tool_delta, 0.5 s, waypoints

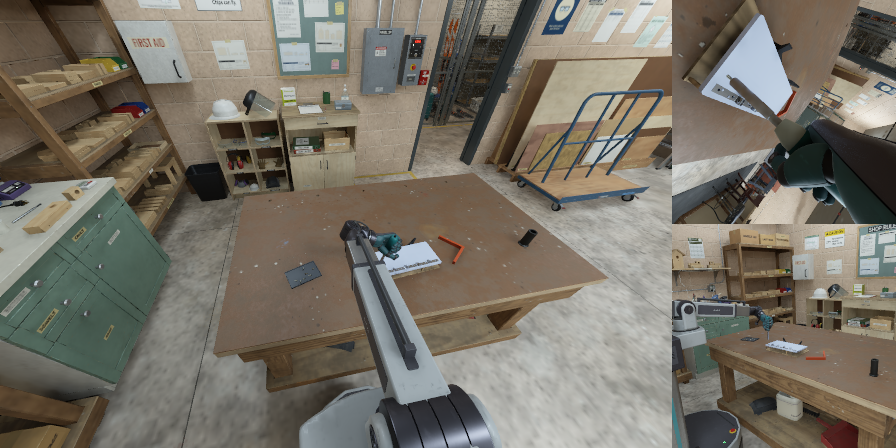R 258 687 568, 72 28 -63, 57 27 78, 0, tips 36 65 101, 19 31 73, 5 28 74, -8 26 68, -20 27 69. Base. Camera 872, 0 67 74, 100 0 0

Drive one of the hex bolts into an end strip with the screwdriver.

R476521526495478507500t498502499i500499493m500500500r500501492l502500483 B500500500
